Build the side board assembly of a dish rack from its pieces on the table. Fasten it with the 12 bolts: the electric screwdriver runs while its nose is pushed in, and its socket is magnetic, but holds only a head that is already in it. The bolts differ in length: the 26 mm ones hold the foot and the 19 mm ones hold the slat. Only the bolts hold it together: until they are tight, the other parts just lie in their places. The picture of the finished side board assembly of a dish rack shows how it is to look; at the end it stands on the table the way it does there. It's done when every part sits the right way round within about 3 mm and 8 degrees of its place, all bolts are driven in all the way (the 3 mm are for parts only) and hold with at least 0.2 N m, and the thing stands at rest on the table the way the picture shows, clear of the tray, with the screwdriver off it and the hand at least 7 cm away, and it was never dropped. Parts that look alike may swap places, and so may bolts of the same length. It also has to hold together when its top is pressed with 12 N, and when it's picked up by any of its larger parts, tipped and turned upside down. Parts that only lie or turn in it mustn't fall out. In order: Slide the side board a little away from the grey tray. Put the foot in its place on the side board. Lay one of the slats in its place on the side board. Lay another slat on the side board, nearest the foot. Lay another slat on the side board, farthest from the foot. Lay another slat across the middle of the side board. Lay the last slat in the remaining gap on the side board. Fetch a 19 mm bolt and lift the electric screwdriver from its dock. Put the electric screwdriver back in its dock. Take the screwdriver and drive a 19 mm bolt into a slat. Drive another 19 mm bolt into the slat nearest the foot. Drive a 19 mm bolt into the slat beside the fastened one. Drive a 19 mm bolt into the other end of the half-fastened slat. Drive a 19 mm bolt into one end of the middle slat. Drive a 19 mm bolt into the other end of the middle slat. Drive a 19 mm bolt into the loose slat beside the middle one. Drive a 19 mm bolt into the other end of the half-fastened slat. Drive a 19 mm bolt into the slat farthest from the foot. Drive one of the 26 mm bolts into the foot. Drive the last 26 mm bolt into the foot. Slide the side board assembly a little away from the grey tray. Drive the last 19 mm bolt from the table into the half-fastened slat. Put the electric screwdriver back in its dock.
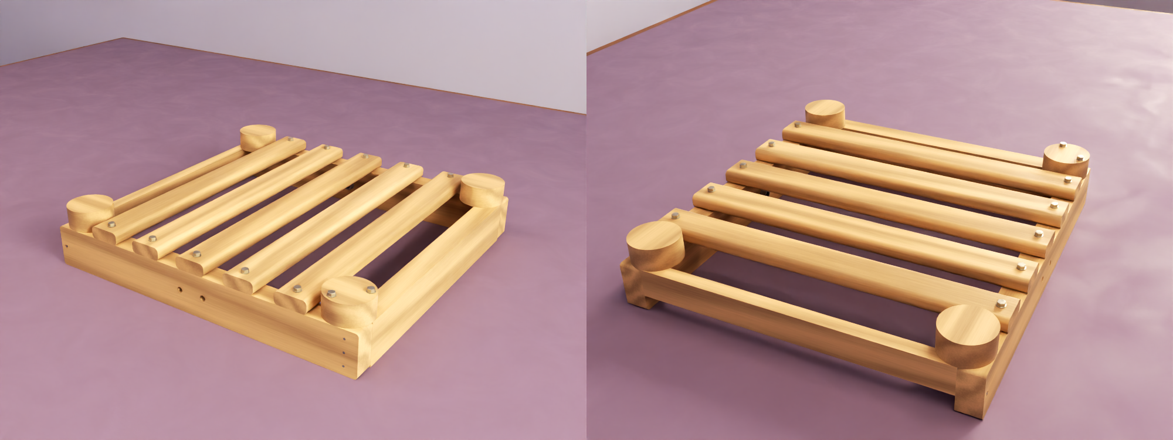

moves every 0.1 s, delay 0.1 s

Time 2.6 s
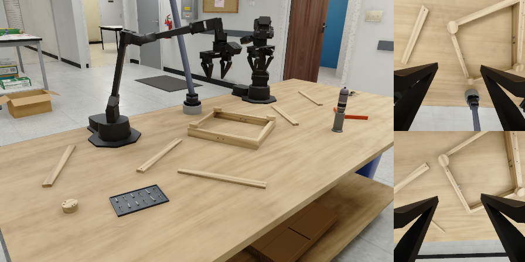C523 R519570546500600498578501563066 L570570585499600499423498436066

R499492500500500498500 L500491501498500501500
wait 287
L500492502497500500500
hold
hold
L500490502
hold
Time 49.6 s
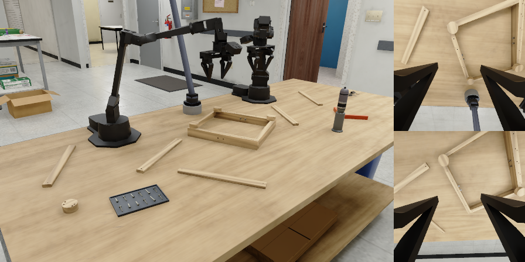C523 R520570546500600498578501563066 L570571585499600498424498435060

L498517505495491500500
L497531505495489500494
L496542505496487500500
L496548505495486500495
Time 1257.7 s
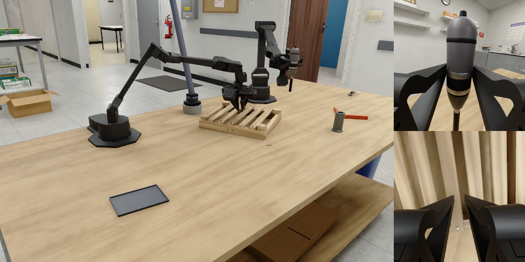C523 R551608568515597518580499441013 L604557572508486401400500492035

R530464446501531496500
R527467449501528496500
R523469453501525495500
R521479458501523495500
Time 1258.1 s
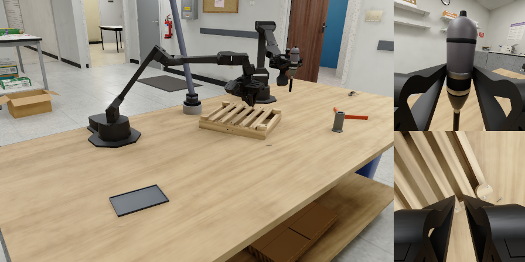C523 R559599552522597513556498417013 L604557572508486401400500492035

R519491462501521495500
R519510464501521496500
R520527464501522496500
R521540463501522496500
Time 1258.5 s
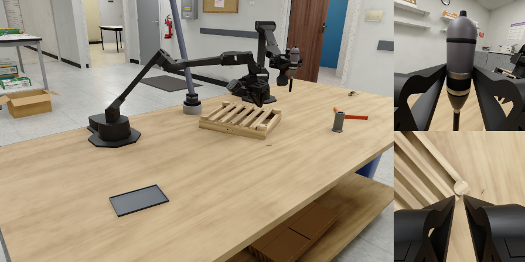C523 R564600541527596508535498406013 L604557572508486401400500492035

R519547461501522496500
R516550464501520496500
R513548468501518496500
R510541476501514497500
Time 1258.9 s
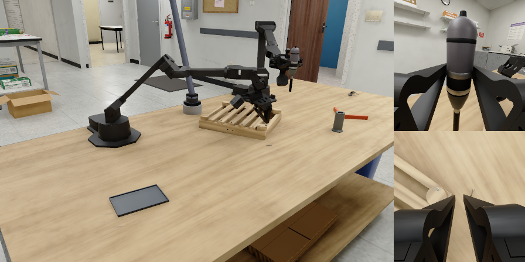C523 R570615530532595503513499401013 L604557572508486401400500492035

R507532484
R504521490
R502512494500502498500
hold
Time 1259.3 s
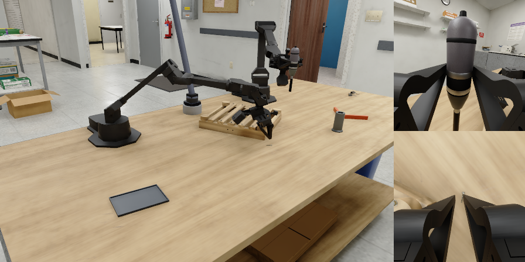C523 R572626525533595501504500400013 L604557572508486401400500492035

R502499498
hold
hold
hold
hold
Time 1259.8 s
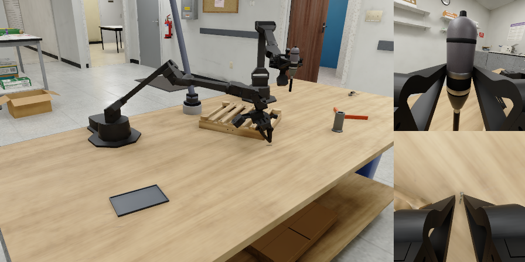C523 R572628525533594501503500400013 L604557572508486401400500492035

hold
hold
hold
hold
hold
hold
hold
hold
hold
hold
R502494499
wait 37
R502493499
R503497499
R503501498500502499500
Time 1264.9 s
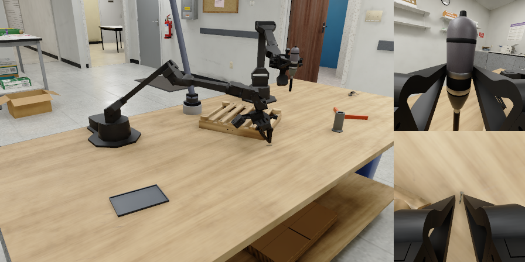C523 R571629525533594501503500400013 L604557572508486401400500492035

R503503498
R503502498
R504498498
R505496497499501497488
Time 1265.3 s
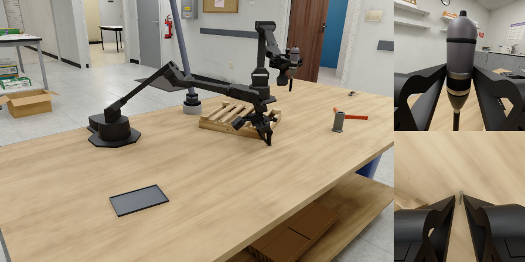C523 R571631525532595501502500400013 L604557572508486401400500492035

hold
hold
R503497498
R502497498500501499500
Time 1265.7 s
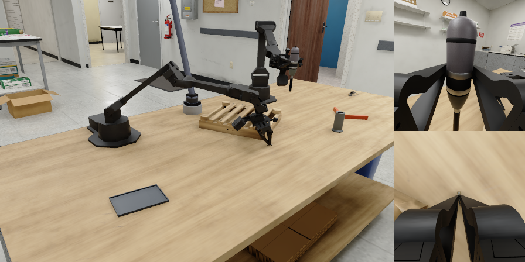C523 R572631525533594500501500400002 L604557572508486401400500492035

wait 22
R502494498
R505478498499500496500
R508458497499500493500
R508444497499500492500
R506433498498499491500
R501428499498496491500
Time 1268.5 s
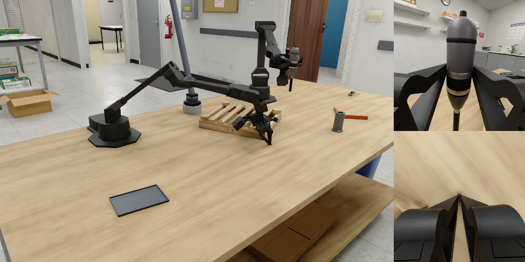C523 R572630524533595500501500400002 L604557572508486401400500492035

R495431500498493492500
R485441500499490494500
R478451500499488495500
R471457498499486495500
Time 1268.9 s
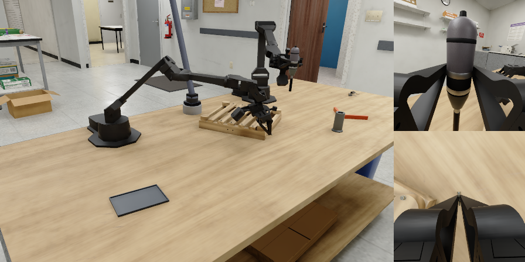C523 R569619525535594502509499400002 L604557572508486401400500492035

R467462497499484495500
R462471495499482495500
R459482494500480495500
R458495494500481496500
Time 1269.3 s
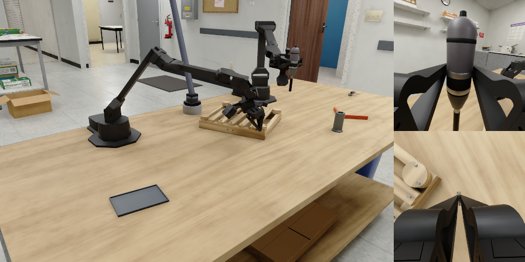C523 R558617524533594508529498404002 L604557572508486401400500492035

R459504493500483496500
R468507494499487496500
R478506495499491495500
R488507497500495496500
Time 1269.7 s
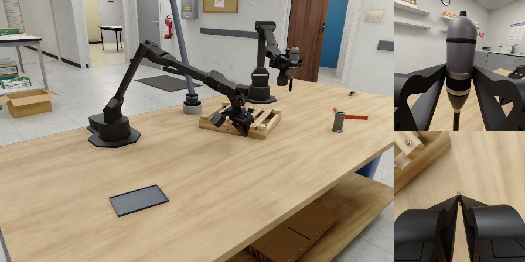C523 R545625523529595515547499412002 L604557572508486401400500492035

R494508498500498498500
R498503498
R500500499
hold
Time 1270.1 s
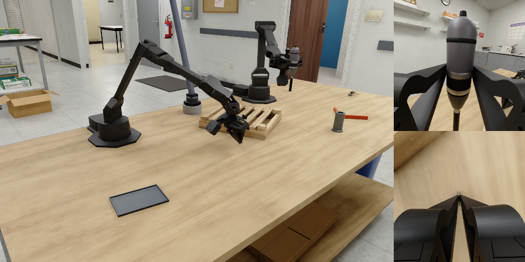C523 R542629522529594516549499413002 L604557572508486401400500492035

hold
hold
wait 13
R502498499
R503501499500501499500
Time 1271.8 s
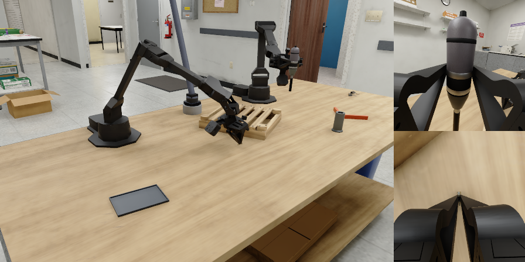C523 R542629522529594516549499413002 L604557572508486401400500492035

R503503499
R503503499
R503501499500501499500
R503500499
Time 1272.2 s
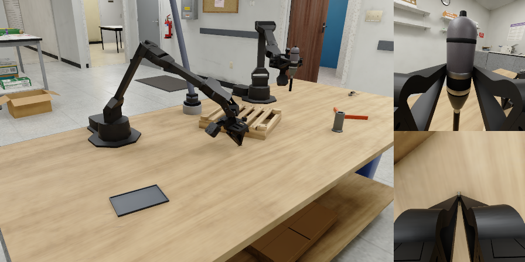C523 R542631522529594516549499413002 L604557572508486401400501492035

R503500499
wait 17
R502500499500501500514
R502500499500501500511
R502500500500500500500
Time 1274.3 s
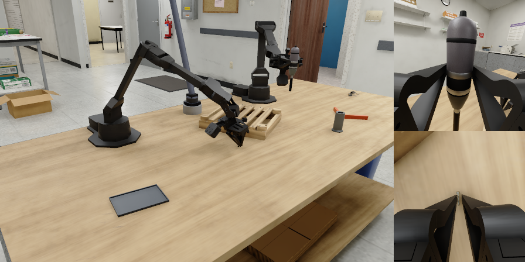C523 R542631522529594515548499412013 L604557572508486401400501492035

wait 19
R503491500499500498500
R505477498499500496500
R505474500498499499500
R504477503497498504500
R504477504495497511500
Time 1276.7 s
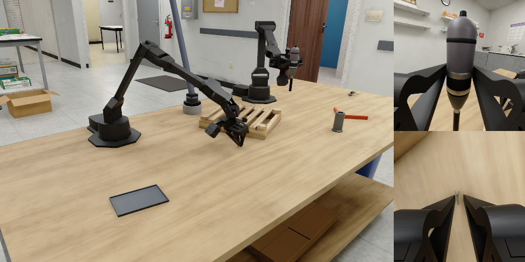C523 R542631522527595515548500412013 L604557572508486401400501492035

R502478504491497516500
R500484501489498519500
R501487498487499518500
R502492496489500513500
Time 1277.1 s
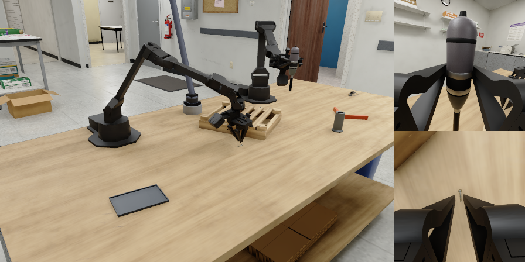C523 R541626523510599508550502413013 L604557572508486401400501492035

R504499496492501508500
R504503498
R503505499
R502502500499500500500
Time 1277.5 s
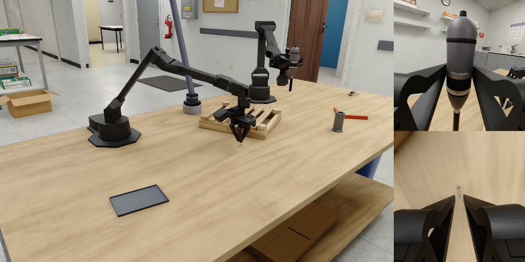C523 R541628522499600500549501413013 L604557572508486401400501492035

R503499500
hold
hold
hold
